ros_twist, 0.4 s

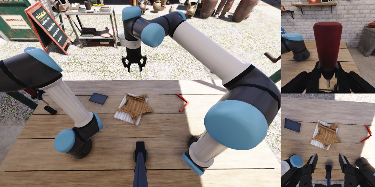R 413 30 413, -2 -1 -100, 5 -100 0, 56. L 339 699 249, -95 -4 -32, -4 100 -1, 29. Camera -87 0 855, 59 0 -81, -1 -100 0

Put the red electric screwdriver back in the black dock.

right_twist: {linear: {x: 0.000, y: 0.000, z: 0.000}, angular: {x: 0.00, y: 0.00, z: 0.00}}
right_gripper: {position: 0.056}
left_twist: {linear: {x: -0.010, y: 0.086, z: -0.095}, angular: {x: 0.01, y: 0.00, z: -0.06}}
left_gripper: {position: 0.000}
